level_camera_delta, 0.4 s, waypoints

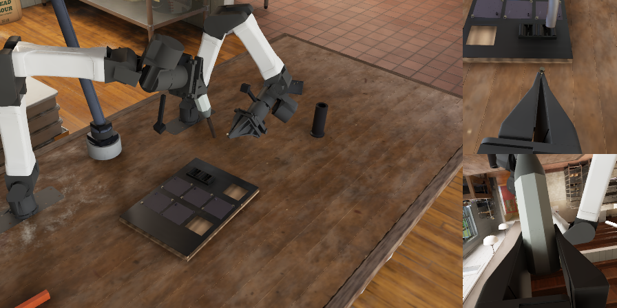R -61 601 1061, 54 30 78, -83 5 56, 34. L 28 797 1153, -52 51 -68, -74 13 66, 2. Camera 883, 2 60 80, 100 -4 0

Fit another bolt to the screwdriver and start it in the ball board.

R500501500500500500490 L465502473501499518498
